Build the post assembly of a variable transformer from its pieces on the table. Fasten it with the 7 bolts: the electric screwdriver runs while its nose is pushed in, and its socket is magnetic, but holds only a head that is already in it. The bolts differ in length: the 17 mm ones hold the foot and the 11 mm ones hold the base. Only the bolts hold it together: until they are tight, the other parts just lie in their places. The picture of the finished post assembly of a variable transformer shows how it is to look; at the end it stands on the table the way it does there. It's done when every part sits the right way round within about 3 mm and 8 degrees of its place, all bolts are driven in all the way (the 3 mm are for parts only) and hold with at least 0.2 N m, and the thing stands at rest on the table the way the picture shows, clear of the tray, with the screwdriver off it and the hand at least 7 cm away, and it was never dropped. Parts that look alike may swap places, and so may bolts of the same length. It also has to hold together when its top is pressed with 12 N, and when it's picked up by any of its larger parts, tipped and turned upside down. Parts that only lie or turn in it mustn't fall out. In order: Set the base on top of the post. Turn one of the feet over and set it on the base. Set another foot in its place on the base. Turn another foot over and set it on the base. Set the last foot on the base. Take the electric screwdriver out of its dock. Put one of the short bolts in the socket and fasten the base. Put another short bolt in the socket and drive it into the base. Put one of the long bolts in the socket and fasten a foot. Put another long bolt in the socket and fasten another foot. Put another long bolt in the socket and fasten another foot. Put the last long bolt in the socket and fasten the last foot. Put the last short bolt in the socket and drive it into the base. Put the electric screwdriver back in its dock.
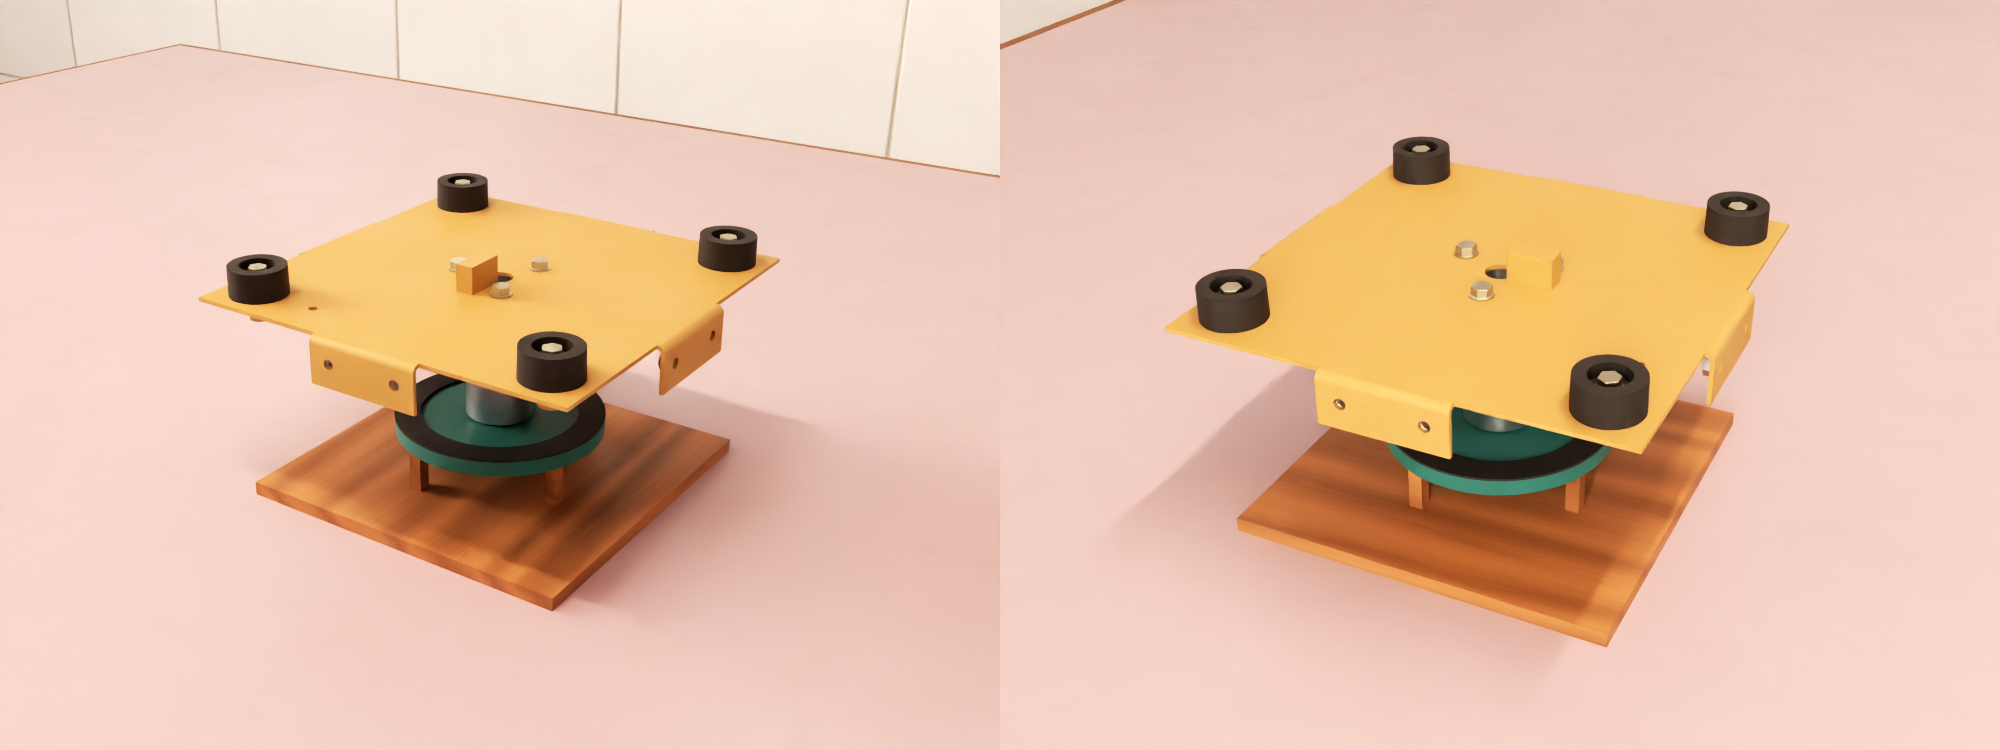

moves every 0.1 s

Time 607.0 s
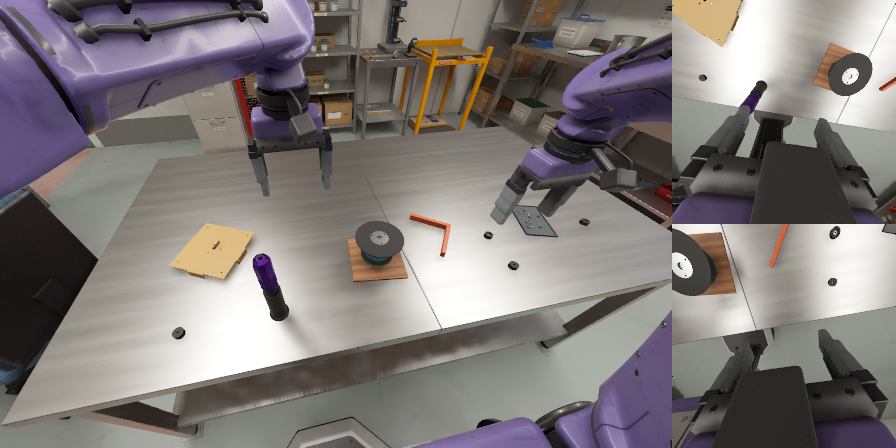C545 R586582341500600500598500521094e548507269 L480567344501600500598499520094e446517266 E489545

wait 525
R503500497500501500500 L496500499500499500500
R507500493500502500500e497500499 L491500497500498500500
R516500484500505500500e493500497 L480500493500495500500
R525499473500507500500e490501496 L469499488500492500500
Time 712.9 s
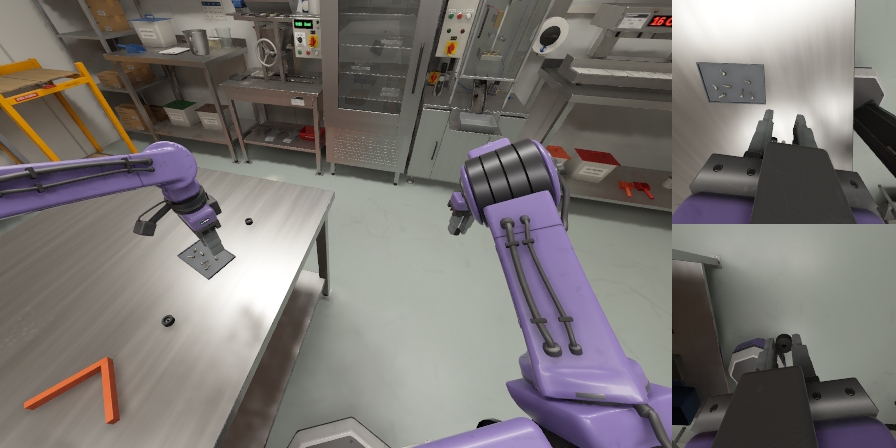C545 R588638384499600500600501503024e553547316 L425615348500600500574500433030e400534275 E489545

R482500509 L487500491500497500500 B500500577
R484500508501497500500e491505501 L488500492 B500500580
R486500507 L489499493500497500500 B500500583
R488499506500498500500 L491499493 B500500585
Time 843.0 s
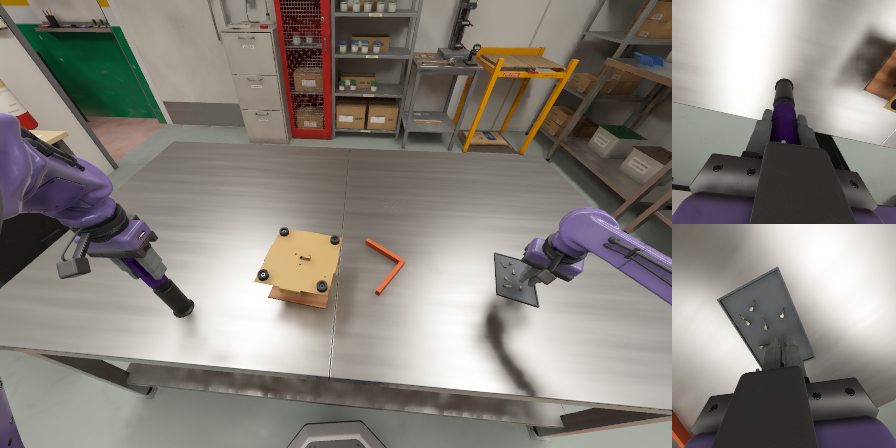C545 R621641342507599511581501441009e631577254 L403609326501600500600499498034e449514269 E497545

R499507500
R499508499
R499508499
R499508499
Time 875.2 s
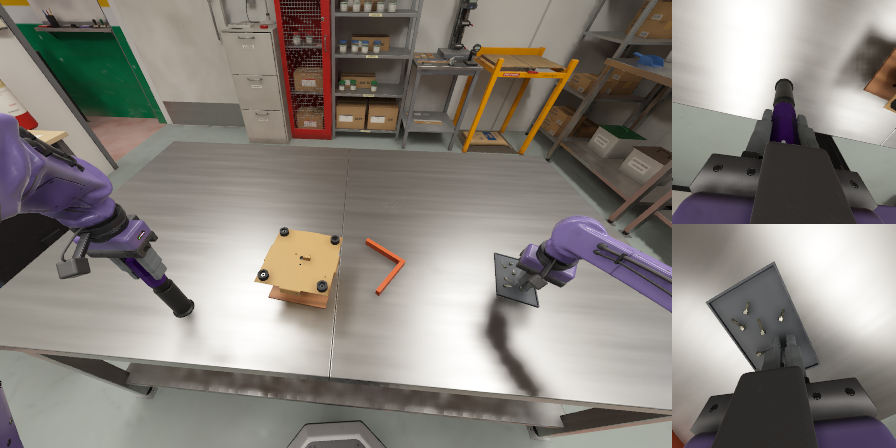C545 R621646342507599511579501439009e631576255 L403609326501600500600499498034e450514269 E497545

L500484500
L500466500
L501449499
L500436500e505491477
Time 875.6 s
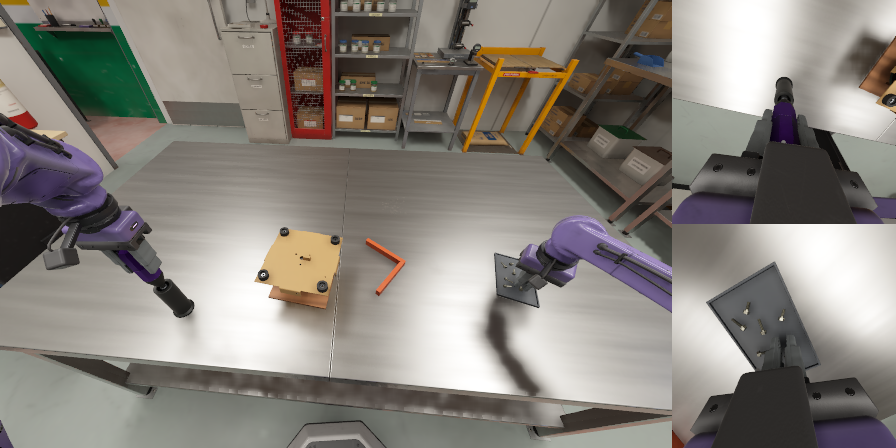C545 R621646342507599510579501439009e631576255 L403601326501600500600499498034e450512266 E497545

L500430500
L499428501
L499430501
L499438501
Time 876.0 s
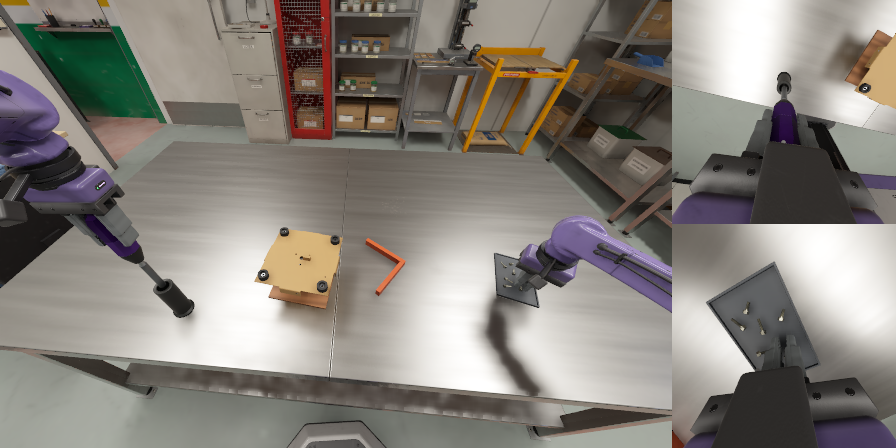C545 R621646342507599511579501439009e631576255 L403581327501600500600499498034e451510259 E497545

L500448500
L500461500e497498494
L500473499
L500484499
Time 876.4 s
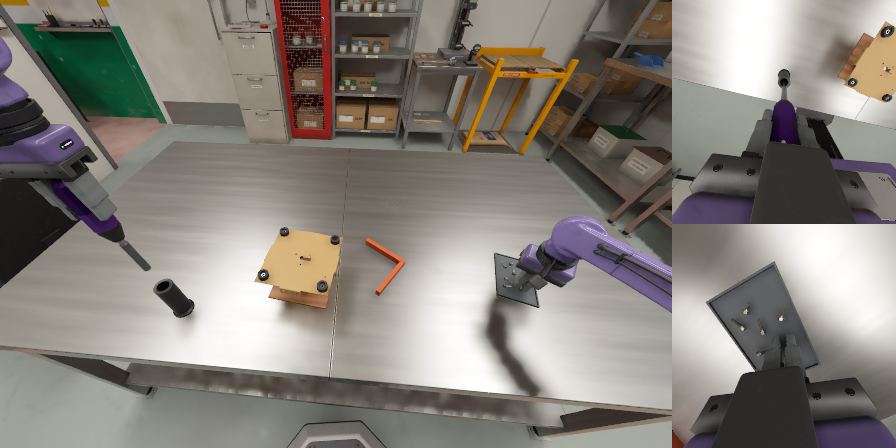C545 R621646342507599511579501439009e631576255 L403567327501600500600499498034e449508256 E497545

hold
hold
L500498500
hold
hold
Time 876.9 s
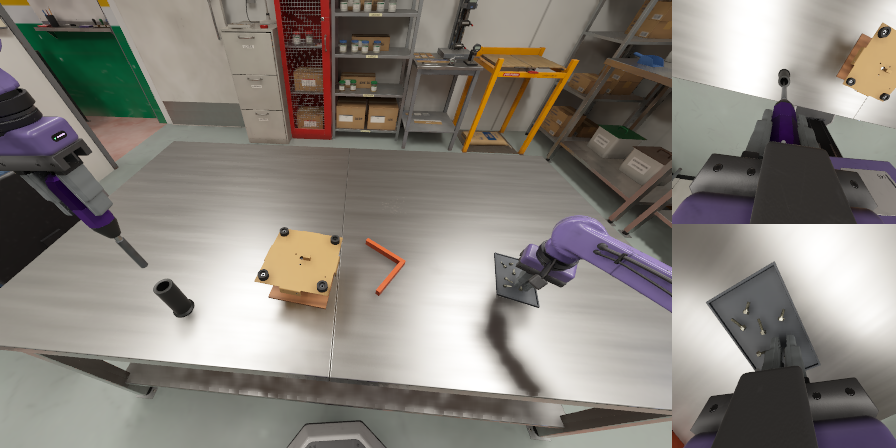C545 R621646342507599511579501439009e631576255 L403565327501600500600499498034e449508256 E497545

hold
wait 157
R500500500500500500491
hold
R500498500 L501499501
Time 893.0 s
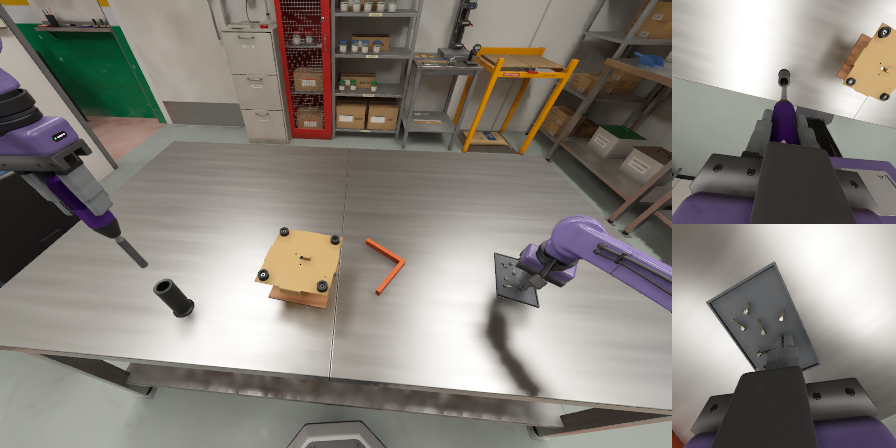C545 R621646342507599510580501439003e631576255 L403565327501600500600499498034e449508256 E497545

R500493500 L503499506
R496486499500501501500 L507499514
R484479496499503506500 L514500527
R468475493498507511500 L523500538
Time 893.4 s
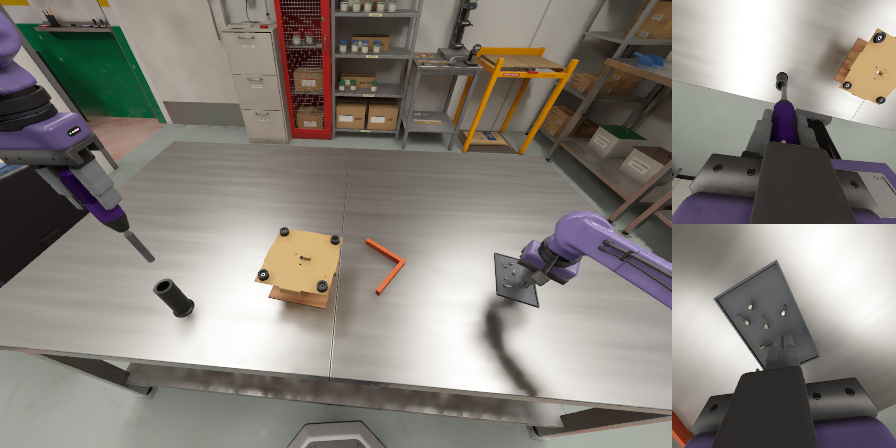C545 R619642342504599510578503438003e631577254 L405565332501600500600499498034e449509259 E497545

R450475488496510518500 L535501546
R436477484494513523500 L545502547501499500500
R428479481492514527500 L554503542
R424480480490514529500 L561503534e504506512
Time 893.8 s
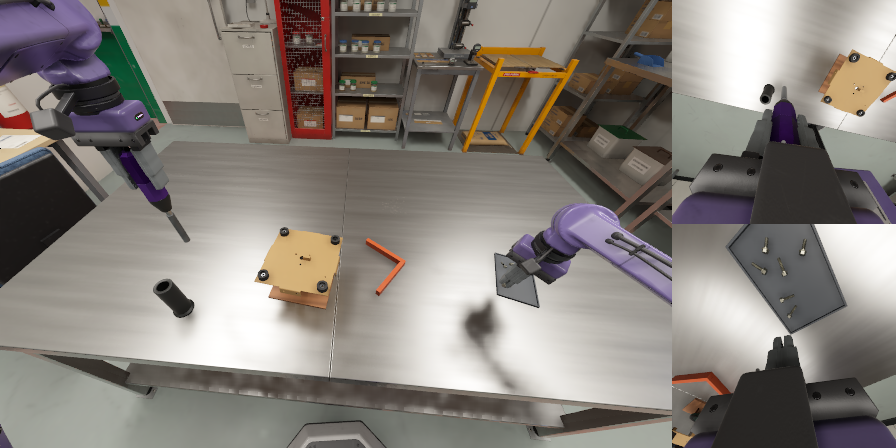C545 R600635337483598506567516428003e631579253 L418566345501600500600499499034e450512266 E497545

R422481479489514529500 L566502525500499500500e498501504
R421482479488514529500 L570501517e493497499
R420482479487514529500 L571500508e493496495
R420484480486514529500 L573499501501499499500e494495492
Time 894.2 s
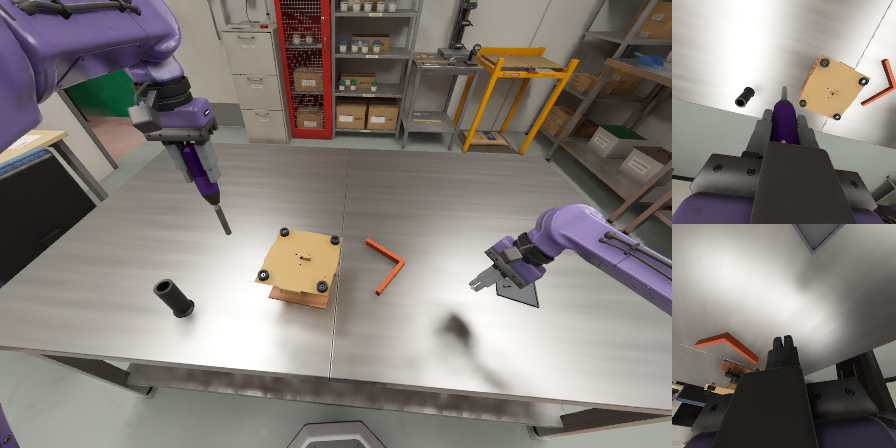C545 R576630331455589498550524417003e631578253 L439567351500600499600500499034e449513267 E497545

R421485481485514528500e499490507 L573498493e494495490
R421486482484513527500 L572498487501499499500e493494489
R421487482484512527500 L570499482e497495489
R421487482483511526500 L569500478500499499500e497495490
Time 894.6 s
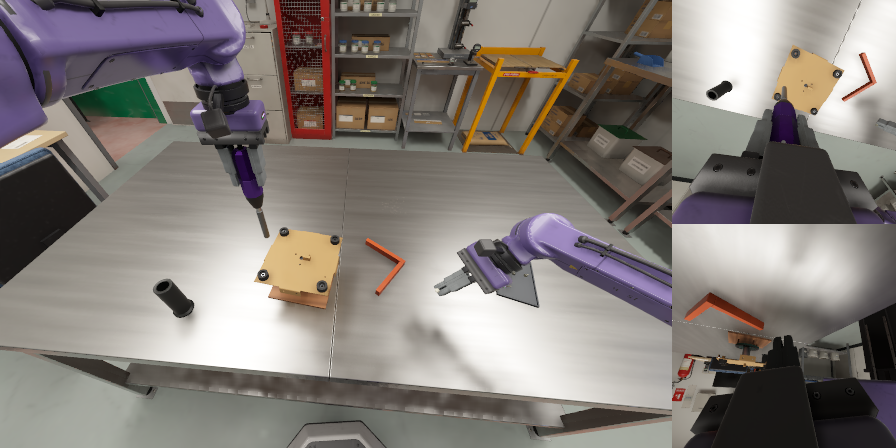C545 R552626326431572492532521408003e630573256 L461567348501600500600499500034e448511264 E497545

R422488482483510526500 L568501474e496496493
R423488482483509525500 L568503472500498500500e494497496
R426488482483508523500 L566504470e493499499
R431489484484507521500 L564504467e493500502
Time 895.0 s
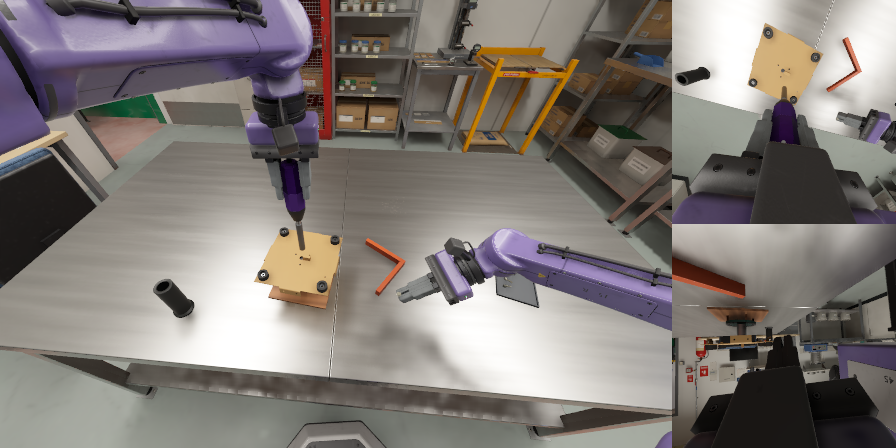C545 R529622320415551487520510403003e627566265 L482569339500600500600500502034e447510262 E497545

R440491486487506517500 L562503464500499499500e493501504
R452493490490505513500 L559504461e493501506
R465496493494503509500 L556505459e493502508
R476498495496502505500 L551505459e495503510
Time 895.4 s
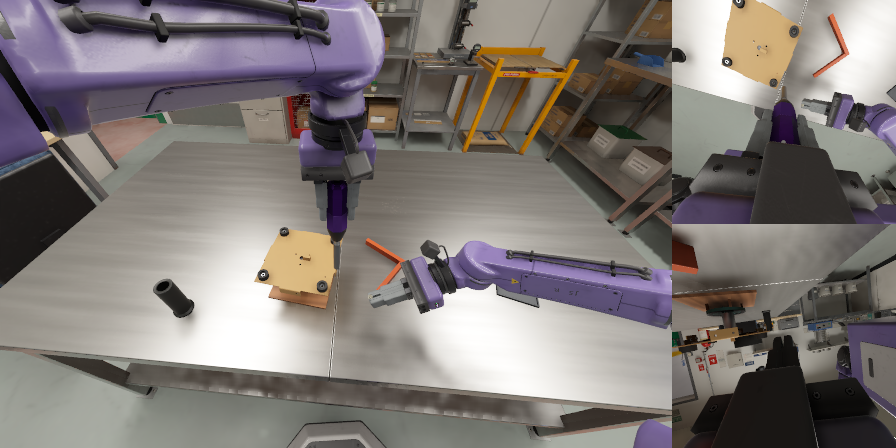C545 R514620317408538486515502401003e623565274 L500570328501600500600499503034e445510263 E497545

R486499497 L543505463e496503509
L533505468e498503508
L523504476e498502506
L514502483
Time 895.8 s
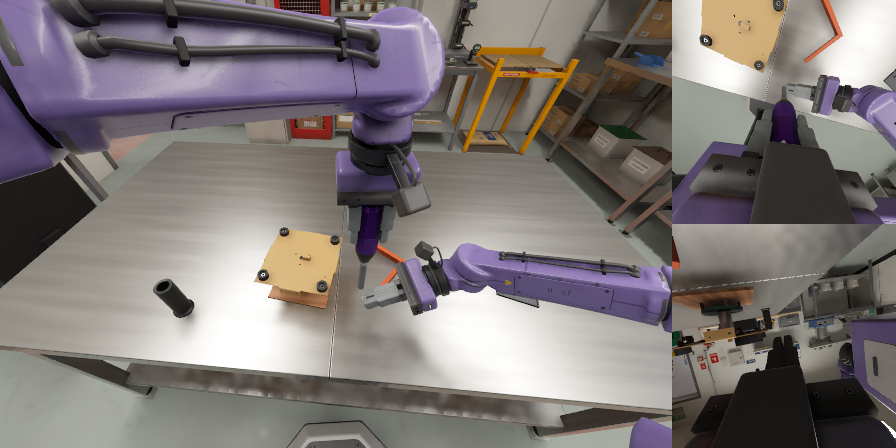C545 R512620316408536487515501401003e622565276 L511572319501600500600499503034e444511266 E497545

L507501490
hold
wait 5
L500498500500499500500
hold
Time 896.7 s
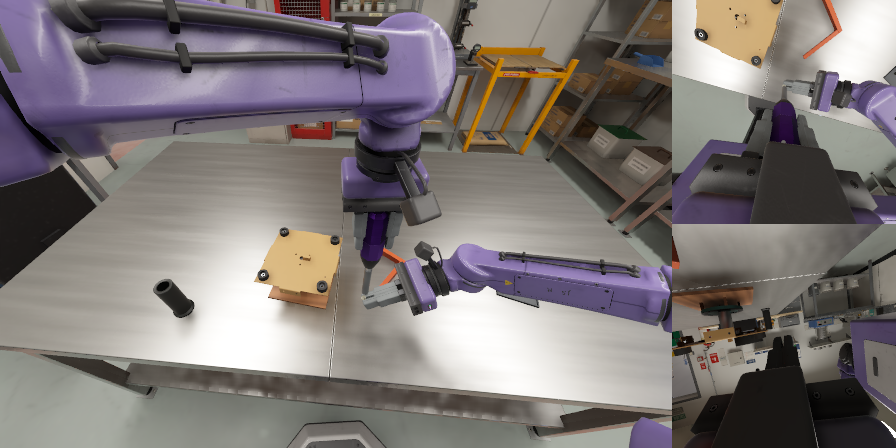C545 R512620316408536487515501401003e622565276 L512573317501600500600499503034e444511266 E497545

hold
L500499499500500500500
hold
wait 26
L499502500e496502505
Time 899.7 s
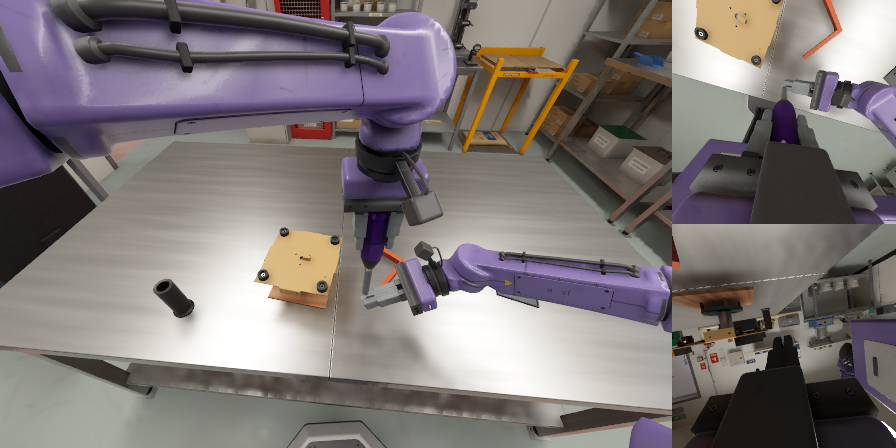C545 R512620316408536487515501401003e622565276 L512573317501600500600499503034e444511266 E497545

L498506500
L498508500e492504510
L499509499
L499508499e494504509
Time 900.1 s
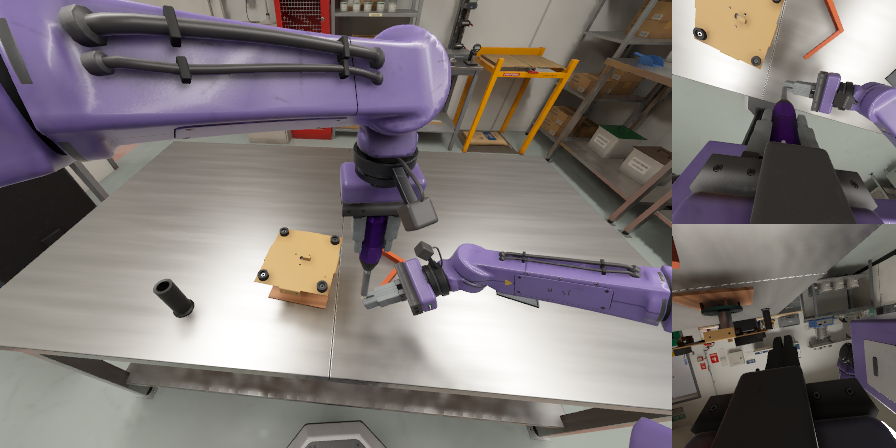C545 R512620316408536487515501401003e622565276 L512575317501600500600499503034e442512268 E497545

R500499500 L500506499
L500504499
L500503500
L500502500500506500500
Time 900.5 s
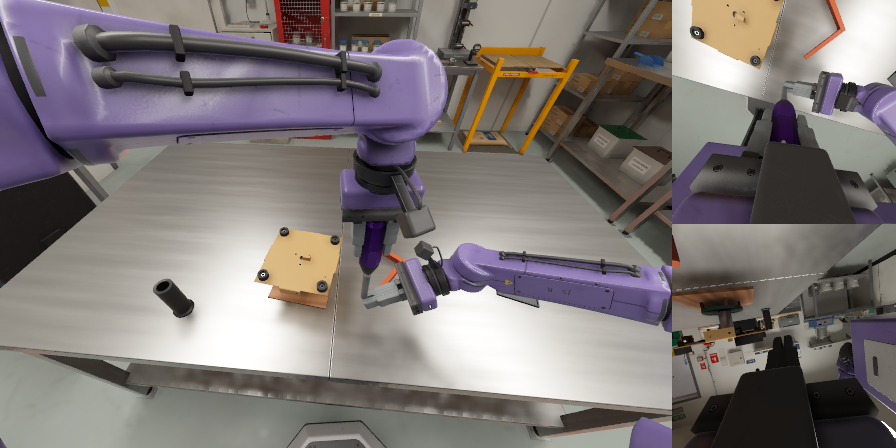C545 R512619316408536487515501401003e622565276 L512577317501600500600499504034e441513270 E497545

L500501500500513500500
L499500500500520500500
L499500500500524500500
L499500500500526500500
